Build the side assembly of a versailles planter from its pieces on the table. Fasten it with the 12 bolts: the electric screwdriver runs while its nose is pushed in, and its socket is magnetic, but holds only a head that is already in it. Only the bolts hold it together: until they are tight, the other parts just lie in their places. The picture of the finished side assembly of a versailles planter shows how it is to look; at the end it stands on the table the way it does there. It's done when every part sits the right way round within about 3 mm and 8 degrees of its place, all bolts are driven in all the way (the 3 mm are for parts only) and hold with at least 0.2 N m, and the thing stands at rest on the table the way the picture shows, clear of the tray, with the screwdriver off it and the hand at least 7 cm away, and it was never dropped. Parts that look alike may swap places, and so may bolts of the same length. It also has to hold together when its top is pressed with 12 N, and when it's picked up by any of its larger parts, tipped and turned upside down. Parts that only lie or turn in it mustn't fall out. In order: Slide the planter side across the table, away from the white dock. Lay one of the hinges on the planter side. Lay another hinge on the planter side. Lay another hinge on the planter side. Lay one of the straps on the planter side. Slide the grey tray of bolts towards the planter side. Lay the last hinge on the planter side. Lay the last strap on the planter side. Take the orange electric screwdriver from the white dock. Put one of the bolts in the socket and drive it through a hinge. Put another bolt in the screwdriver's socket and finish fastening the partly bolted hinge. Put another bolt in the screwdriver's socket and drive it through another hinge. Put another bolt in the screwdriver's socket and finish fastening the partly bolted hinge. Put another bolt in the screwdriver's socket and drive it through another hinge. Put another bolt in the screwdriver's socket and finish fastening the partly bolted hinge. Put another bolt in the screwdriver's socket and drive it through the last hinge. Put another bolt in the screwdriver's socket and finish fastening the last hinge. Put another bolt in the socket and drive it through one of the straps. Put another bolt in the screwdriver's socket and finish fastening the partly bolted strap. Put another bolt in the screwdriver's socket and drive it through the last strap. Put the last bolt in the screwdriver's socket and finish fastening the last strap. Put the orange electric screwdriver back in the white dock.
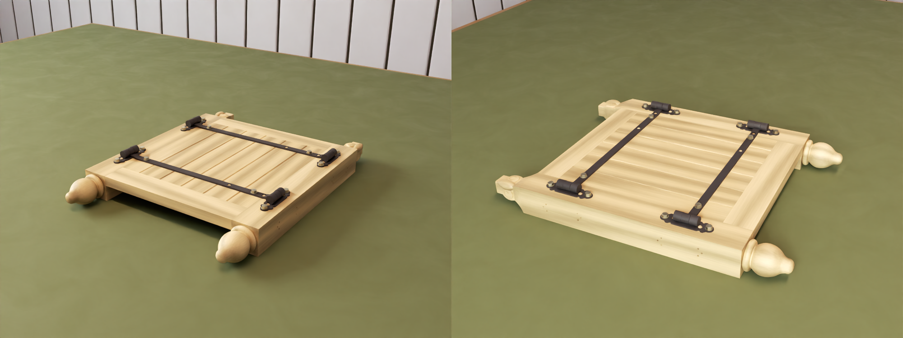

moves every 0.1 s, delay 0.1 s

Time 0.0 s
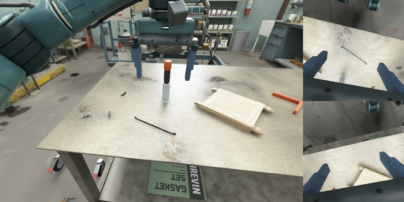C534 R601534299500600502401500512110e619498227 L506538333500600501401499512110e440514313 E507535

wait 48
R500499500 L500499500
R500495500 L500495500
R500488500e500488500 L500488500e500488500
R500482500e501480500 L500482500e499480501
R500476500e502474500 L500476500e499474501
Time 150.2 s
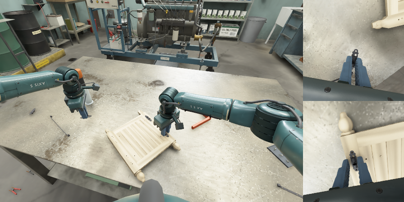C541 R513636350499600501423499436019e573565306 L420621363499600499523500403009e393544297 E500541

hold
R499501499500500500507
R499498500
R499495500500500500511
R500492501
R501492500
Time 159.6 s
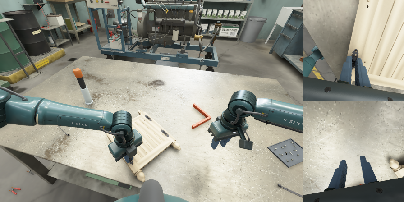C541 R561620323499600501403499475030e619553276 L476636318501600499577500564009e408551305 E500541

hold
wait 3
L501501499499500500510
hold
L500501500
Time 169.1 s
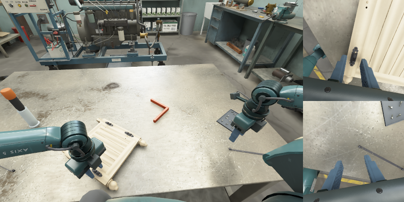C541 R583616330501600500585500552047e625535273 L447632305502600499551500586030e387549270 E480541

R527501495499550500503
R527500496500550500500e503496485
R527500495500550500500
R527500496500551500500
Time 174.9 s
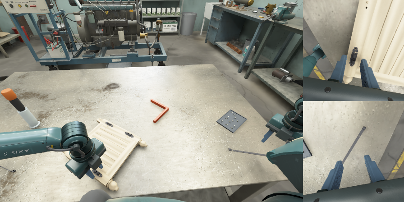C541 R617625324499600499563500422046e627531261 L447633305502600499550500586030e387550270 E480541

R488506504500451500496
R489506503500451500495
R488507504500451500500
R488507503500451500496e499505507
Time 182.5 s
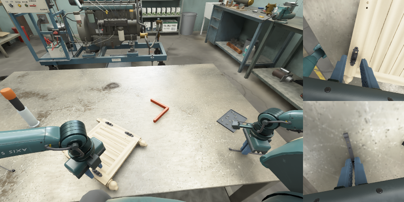C541 R601643331501600500517500598007e624539278 L447631304502600499550500586030e387549269 E480541

R494465501 L485478492e486483486
R492457501e505492481 L477478488
R491454501 L469482483e476485470
R487455500500502500500e503498484 L463489480500500500500
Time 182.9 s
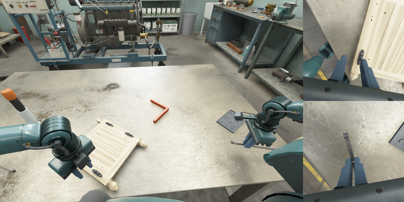C541 R598628331501600500517499598007e625535272 L439623300502600499550500586030e381543264 E480541

R481457502500505500500 L460494480
R471468502500509500500 L460500479
R461481503499514500500 L459500479e482495457
R455493503499518500500e494510526 L459501479
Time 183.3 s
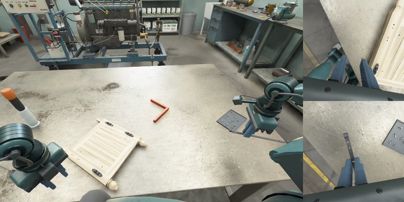C541 R589612332501600501527499596007e626535269 L423621292502600500551499586030e371541247 E480541

R452498504500520500500 L460501479e488496457
R451500503500520500500e489516533 L462501479
R450500504500520500500 L464499482
R450502504500521500500 L470501484
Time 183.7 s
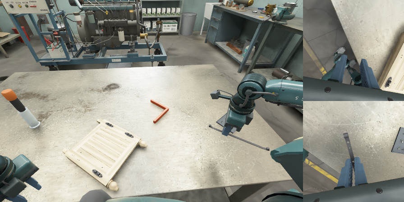C541 R571612333501600500550500586007e623539281 L408621284502600500551499586030e365541228 E480541

R451500504500521500500 L479499490
R451500504500520500500 L488500494
R451500504500520501500e472510538 L495500497
R451500504501521501500 Le500497500
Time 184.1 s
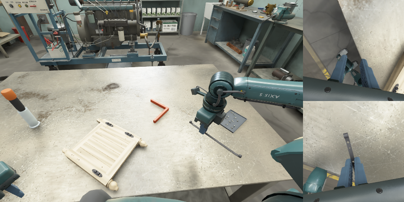C541 R547611334501600499576500565007e614546298 L398621279502600499551500586030e364540217 E480541

R451500504501521500500e465510535
R451501503500520500500 L500500501
R451501503499520500500
R452499504500521500500
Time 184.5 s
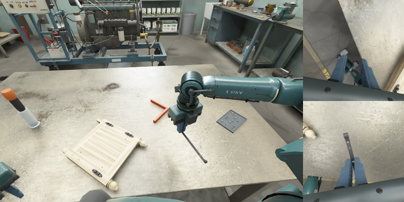C541 R526612336500600499592500539007e599551313 L398621279502600499551500586030e364540217 E480541

R452500503500521500500
R452500503501520501500
R451500504501520501500
R451500504500520500500
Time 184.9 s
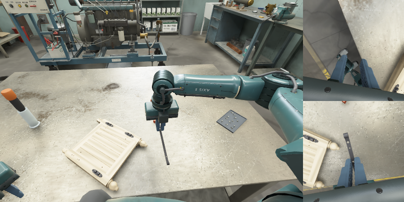C541 R505612337500600499600500510007e581555324 L398621279502600499551500586030e364540217 E480541

R451499503500521500500e452502513
R451499503500521500500
R452499504500520501500
R451500504500520501500
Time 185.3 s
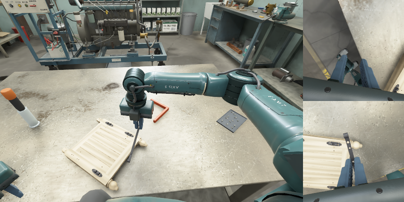C541 R484611338500600498598499479007e560556329 L398621279502600499551500586030e364540217 E480541

R452501504501520500500
R456503503501517500500
R462505502501512501500
R470507502500507501500
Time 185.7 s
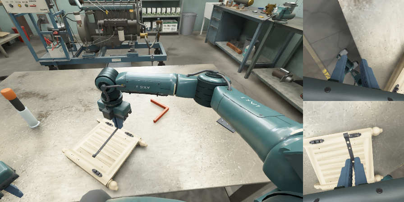C541 R464612340500600498589500454007e540557329 L398621279502600499551500586030e365540217 E480541

R478508502500503500500
R486507501
hold
hold
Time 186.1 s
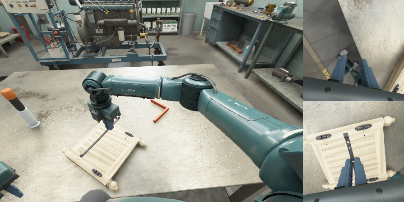C541 R456615340500600498587500450007e529558327 L398621279502600499551500586030e365540217 E480541

hold
R500500500
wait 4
R500500500500501500500
hold
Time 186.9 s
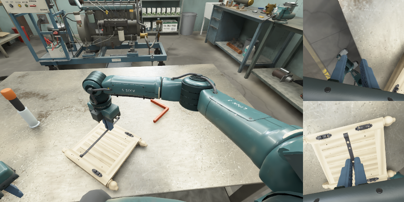C541 R456615340499600498587500450007e529558326 L398621279502600499551500586030e364540217 E480541

hold
hold
R502503499
R506508497
R512515494
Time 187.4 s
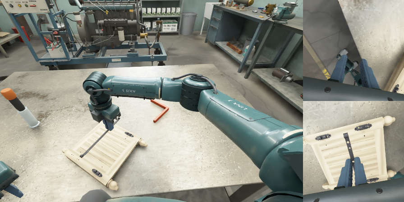C541 R456616340499600499586500449007e529558326 L398621279502600499551500586030e364540217 E480541

R517521491
R519524490
R518524490
R513521493
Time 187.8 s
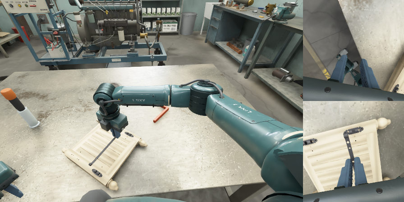C541 R463625336499600499586500449007e536563327 L398621279502600499551500586030e364540217 E480541

R507519496
R503516499
R501512500500500499500
R500508500
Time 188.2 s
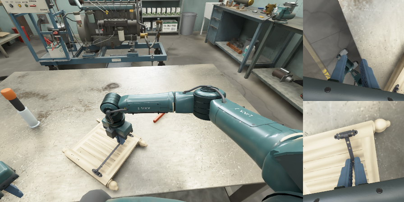C541 R466632335500600499586500449007e540567326 L398621279502600499551500586030e364540217 E480541

R499506499
R499504500
hold
hold
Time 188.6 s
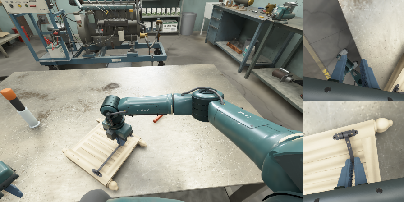C541 R466634335500600498586499449007e539568325 L398621279502600499551500586030e364540217 E480541

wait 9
R500500500500500501500
R499500500
hold
R499501501
R499501501
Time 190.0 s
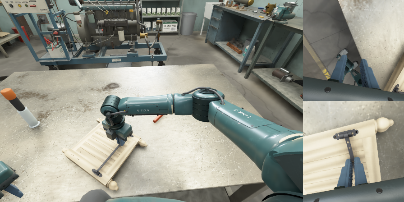C541 R466634334499600499586500449007e539568325 L398621279502600499551500586030e364540217 E480541

hold
hold
R499501501
hold
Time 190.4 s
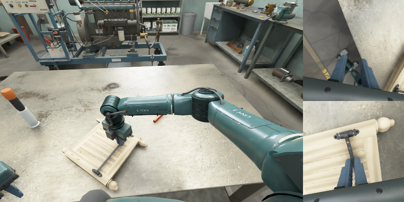C541 R465635335499600499586500449007e538568325 L398621279502600499551500586030e364540217 E480541

hold
hold
R499500501
hold
R500501500
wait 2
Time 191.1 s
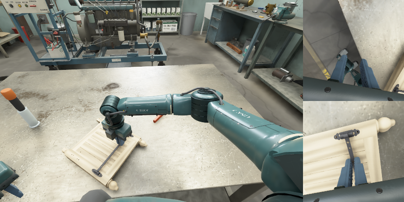C541 R465635335500600498586500449007e538568325 L398621279502600499551500586030e364540217 E480541

R501501500
hold
hold
hold
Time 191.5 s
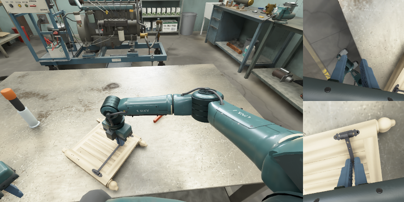C541 R465635335499600499586500449007e538568325 L398621279502600499551500586030e364540217 E480541

R500500500
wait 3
R500501499
R499503499
R499503500
R499504500
R500503500
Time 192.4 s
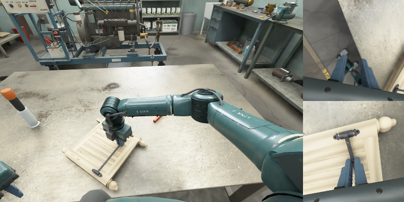C541 R465636335499600498586500449007e538569325 L398621279502600499551500586030e364540217 E480541

R500503500
hold
R500504500
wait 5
R500503500
R500502499500501500500
hold
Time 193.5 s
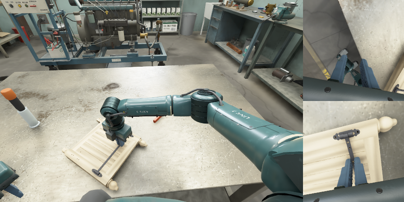C541 R465636335499600499586500449007e538569325 L398621279502600499551500586030e364540217 E480541

R500502500500501500500
hold
R500501500500500500500
R500501500500499500500
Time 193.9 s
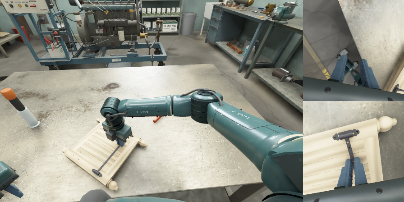C541 R465636335499600499586500449007e538569325 L398621279502600499551500586030e364540217 E480541

R500501500500498500500
R500502499500498500500
R500502499500498500500
hold
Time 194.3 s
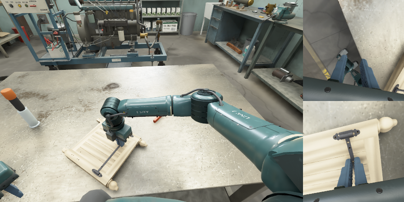C541 R465637335499600499587500450007e538569325 L398621279502600499551500586030e364540217 E480541

hold
R500502499500500500500
R500502500500501500500
hold
hold
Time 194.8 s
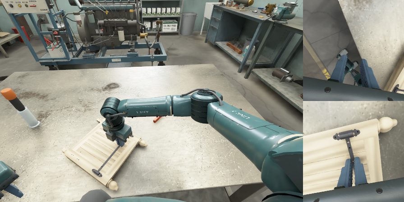C541 R465637335500600499586500450007e538569325 L398621279502600499550500586030e364540217 E480541

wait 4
R500502499500500500514
R500502499500500500509
hold
hold
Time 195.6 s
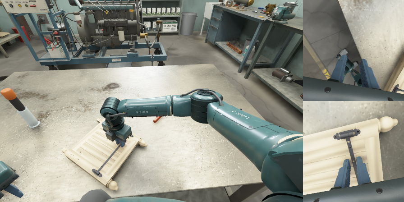C541 R465636335499600499586500450016e538569325 L398621279502600499551500586030e364540217 E480541

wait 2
R501500499
R501494499
R501484501500500500517
R501471503
R502463504500500500532
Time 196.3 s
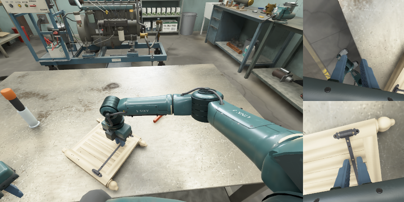C541 R465634335500600499587500450017e538568325 L398621279502600499551500586030e364540217 E480541

R502461504
R502465504499500500521
R502473503
R502482502
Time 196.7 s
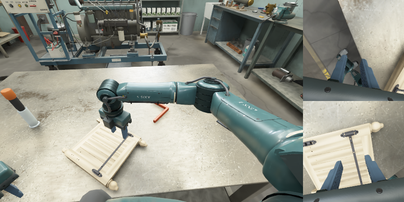C541 R466618336499600499586500450054e540561328 L398621279502600499551500586030e364540217 E480541

hold
R500498500
hold
hold
hold
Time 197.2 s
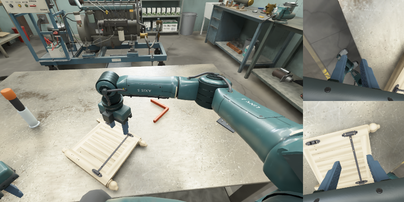C541 R467613337499600498587500450057e541559329 L398621279502600499551500586030e364540217 E480541

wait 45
R500500500500500500504
R506501502500501500500
R515501505
R527502508500502500500
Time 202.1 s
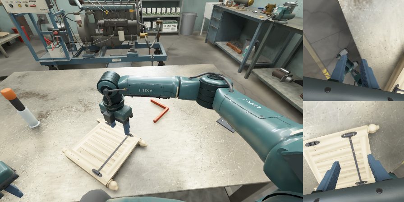C541 R468613337499600498586500449061e542559329 L398621279502600499551500586030e365540217 E480541

R536502510500503500505
R543503511500504500500
R546502512500504500504
R548502513500504500500
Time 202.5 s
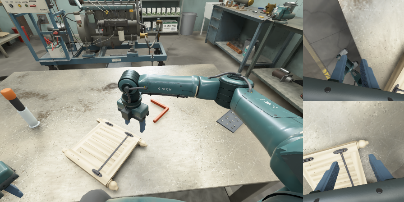C541 R484614341499600499584500445069e555559329 L398621279502600499551500586030e364540217 E480541

R548502513500504500504
R548503513500504499500
R548503514500504499504
R548503514500504500500
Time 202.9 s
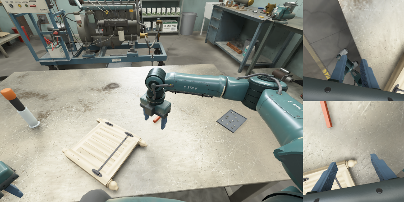C541 R505615347499600499580500440077e574558326 L398621279502600499551500586030e364540217 E480541

R548502513500504500504e536491485
R548502513500504500500
R548502513500504500504
R549503513499504500500
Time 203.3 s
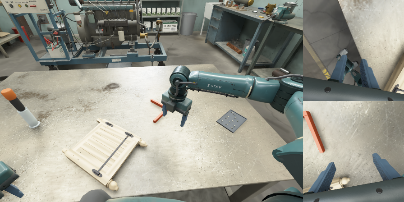C541 R526617353499600499577501436085e590555319 L398621279502600499551500586030e364540217 E480541

R548503513500504500503
R548502514500504499500
R548502514500504499504
R548502513500504500500
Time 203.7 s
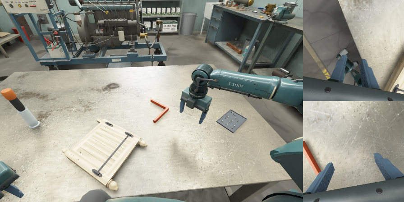C541 R546618358499600499573500431092e601553311 L398621279502600499551500586030e364540217 E480541

R549502512500504500504
R549502513500504500500
R549502513500504500504
R548503513500504500500
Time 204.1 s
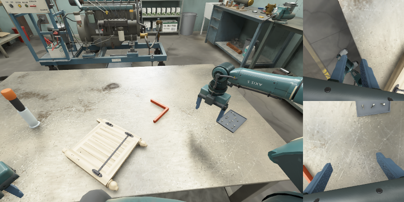C541 R567619364499600499568500427100e608550304 L398621279502600499551500586030e364540217 E480541

R548503514500504500504
R548502514500504499500
R548501513500504499504
R548502513501504500500
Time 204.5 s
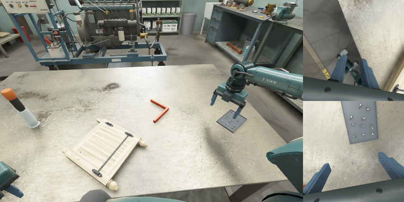C541 R588619369499600499564500423108e611549301 L398621279502600499551500586030e364540217 E480541

R547504513501504500500
R542508512e495501507
R535511511500502499500
R527511508
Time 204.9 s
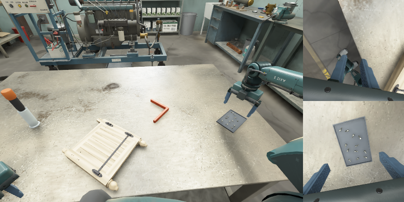C541 R607622374498600499560500420109e610550302 L398621279502600499551500586030e364540217 E480541

R518511505
R509507503
hold
R500500500
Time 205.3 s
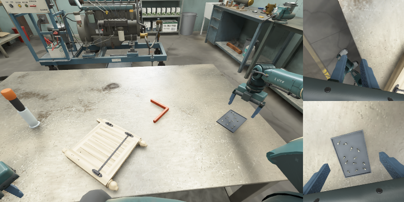C541 R614626376499600499560500420109e607552305 L398621279502600499551500586030e364540217 E480541

hold
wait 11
R500501500
R498506499
R494513498500499500500
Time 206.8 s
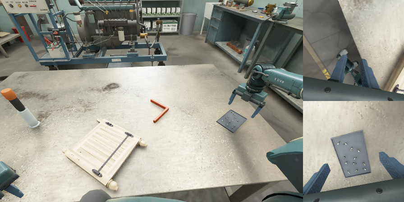C541 R613626376499600499560500420109e607552305 L398621279502600499551500586030e364540217 E480541

R491520497
R490524497500499500500
R491524497500499500500
R494520498
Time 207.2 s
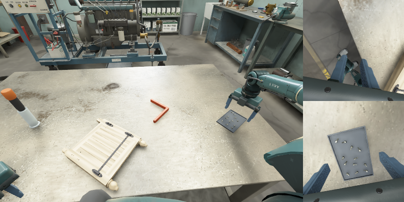C541 R610633375499600499561500421109e606554305 L398621279502600499551500586030e364540217 E480541

R496517499
R499515499
R500513499
R500511500
